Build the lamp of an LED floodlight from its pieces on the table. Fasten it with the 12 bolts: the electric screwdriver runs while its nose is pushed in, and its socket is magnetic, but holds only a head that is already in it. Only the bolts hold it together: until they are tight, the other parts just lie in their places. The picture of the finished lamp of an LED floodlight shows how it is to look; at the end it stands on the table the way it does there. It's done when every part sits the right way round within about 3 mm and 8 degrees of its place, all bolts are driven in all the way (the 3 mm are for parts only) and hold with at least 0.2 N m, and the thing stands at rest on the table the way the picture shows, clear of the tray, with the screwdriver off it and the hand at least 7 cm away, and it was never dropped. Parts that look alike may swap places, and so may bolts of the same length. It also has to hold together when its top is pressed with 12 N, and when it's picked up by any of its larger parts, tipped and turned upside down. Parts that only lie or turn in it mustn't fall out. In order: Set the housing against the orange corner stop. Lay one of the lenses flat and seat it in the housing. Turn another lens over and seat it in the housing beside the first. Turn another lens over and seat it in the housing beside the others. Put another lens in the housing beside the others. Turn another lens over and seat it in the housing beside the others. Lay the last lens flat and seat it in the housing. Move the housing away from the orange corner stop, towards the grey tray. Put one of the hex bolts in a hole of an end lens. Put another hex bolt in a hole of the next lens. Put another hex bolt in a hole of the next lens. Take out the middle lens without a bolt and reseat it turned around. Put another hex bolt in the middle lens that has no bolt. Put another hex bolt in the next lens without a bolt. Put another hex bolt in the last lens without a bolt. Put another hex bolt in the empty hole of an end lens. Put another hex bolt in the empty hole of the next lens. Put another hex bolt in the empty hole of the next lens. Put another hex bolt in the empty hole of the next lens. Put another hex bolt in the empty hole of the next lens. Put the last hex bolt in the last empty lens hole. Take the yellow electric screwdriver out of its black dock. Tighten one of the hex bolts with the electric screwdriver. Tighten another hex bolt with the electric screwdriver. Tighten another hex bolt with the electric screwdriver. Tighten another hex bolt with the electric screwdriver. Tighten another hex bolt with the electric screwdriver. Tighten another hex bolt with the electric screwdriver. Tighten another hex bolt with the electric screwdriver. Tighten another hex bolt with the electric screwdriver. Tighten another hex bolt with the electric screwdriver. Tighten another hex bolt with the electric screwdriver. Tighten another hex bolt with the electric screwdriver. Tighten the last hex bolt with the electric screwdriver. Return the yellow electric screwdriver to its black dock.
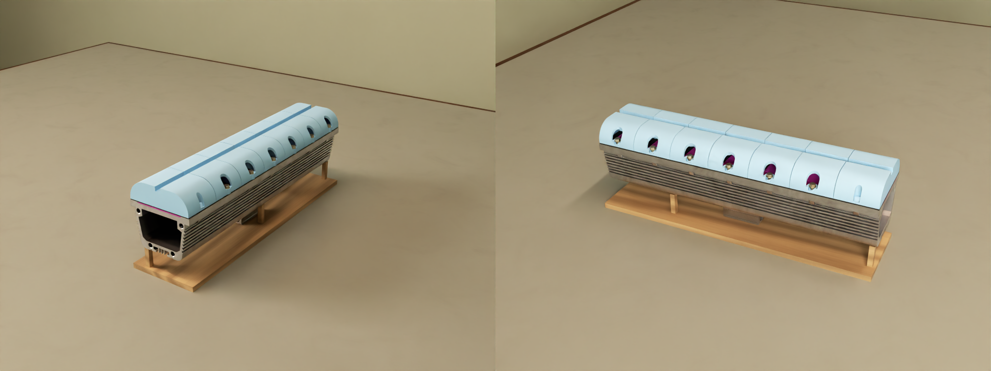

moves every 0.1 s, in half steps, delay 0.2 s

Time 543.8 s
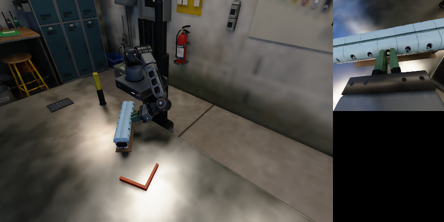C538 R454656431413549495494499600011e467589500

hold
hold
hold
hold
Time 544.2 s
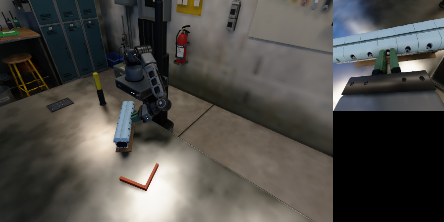C538 R454656431413549495494499600011e467589500

hold
hold
hold
hold
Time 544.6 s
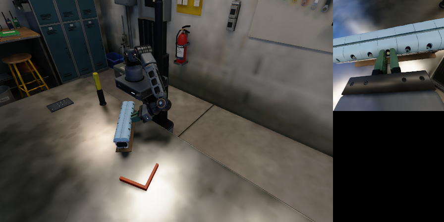C538 R454656431413549495494499600011e467589500

hold
hold
hold
hold
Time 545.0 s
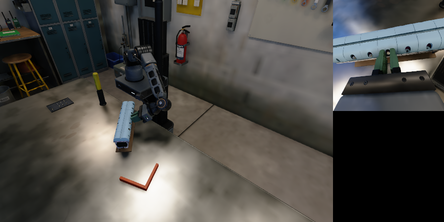C538 R454656431413549495494499600011e467589500

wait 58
R503492502
R509482501500500500540
R512470501500502500540
R511458502499504497540
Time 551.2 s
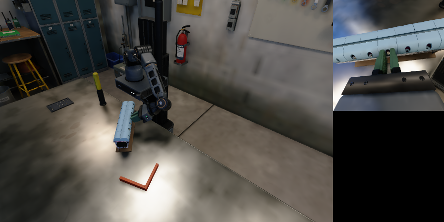C538 R455655431413549495494499600011e467588500

R507462504498512492540
R498476506498522484540
R492488504501528481540
R491492506499530480540
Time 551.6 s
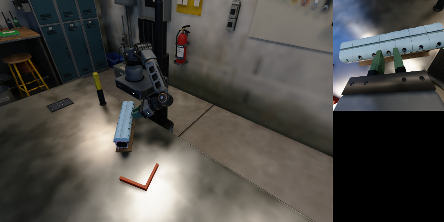C538 R457647432415553501501500600033e466585501

R490494508496530481540
R488494507496530481538
R489494505493530481500
R491496506493530481500
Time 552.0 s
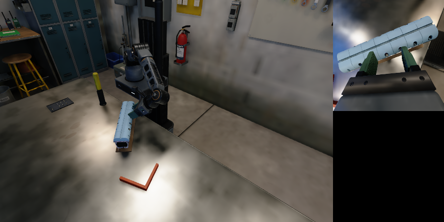C538 R455645433427566517523500597069e462586499

R490494508493530481500
R490496508491530482500
R491498506489530483500
R491498506489530483500
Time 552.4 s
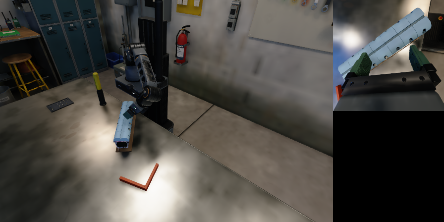C538 R453644434442576529545500589094e457584498

R490500508489530483500
R490500508487530484500
R493500507486530486500
R493500507486530486500
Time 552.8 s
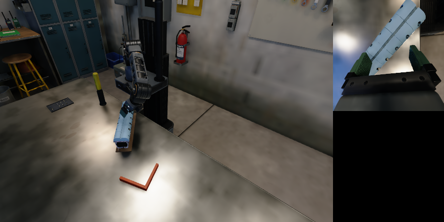C538 R451644436460585533564500577094e451579500

R491500506484530487500
R488500507484530487500
R490502508483530489500
R491502506483530489500
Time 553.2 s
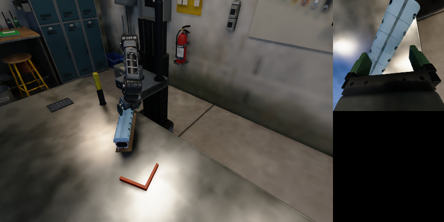C538 R449645438476592530580501560094e446573503

R491502506482528491500
R490504508481530492500
R492504509481530492500
R491504506482530495500
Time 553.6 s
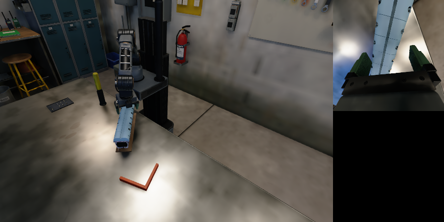C538 R447645439490597521592501540094e442566508

R491506506482528495500
R491508506482528495500
R491514506482524498500
R495524504487518498500
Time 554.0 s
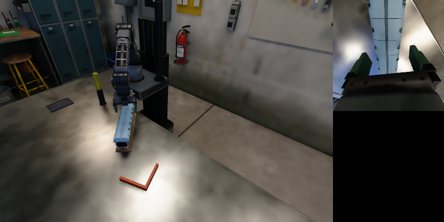C538 R445647441498600508598501518094e440561514

R498528503493512500500
R499530502
R502522501
hold
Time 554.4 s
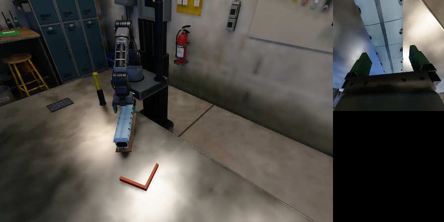C538 R444652441499600500600501506094e440560515

R500500500
hold
hold
hold
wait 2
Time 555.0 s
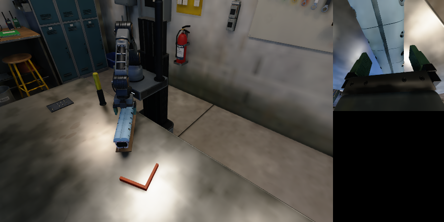C538 R444654441499600500600501506094e440560514

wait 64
R500502500
R500508500
R498514499
R497516501
R499512502
hold
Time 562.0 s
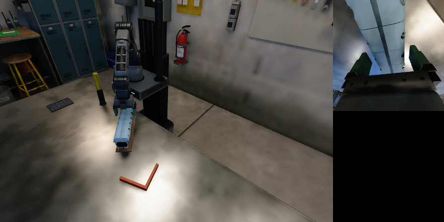C538 R444657441499600500600501506094e440561513

R500502500
R500502500498500499466
hold
hold
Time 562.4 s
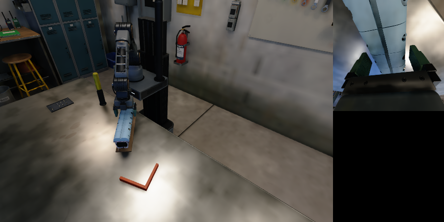C538 R444658441499600499600501506094e440562513

hold
hold
hold
hold
